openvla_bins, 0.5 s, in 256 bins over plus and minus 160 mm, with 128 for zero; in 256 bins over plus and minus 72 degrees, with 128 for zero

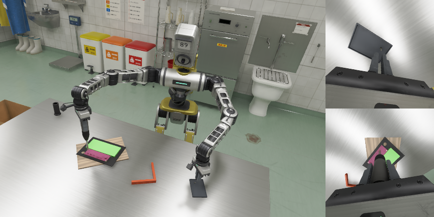R -425 98 1202, -8 84 54, -55 -49 68, 38. L 192 377 1207, -7 84 54, -36 -53 77, 9. Base. Camera 986, 9 -84 -53

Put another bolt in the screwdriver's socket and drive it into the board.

116 136 134 128 128 128 64 128 128 128 128 128 128 22 128 128 128
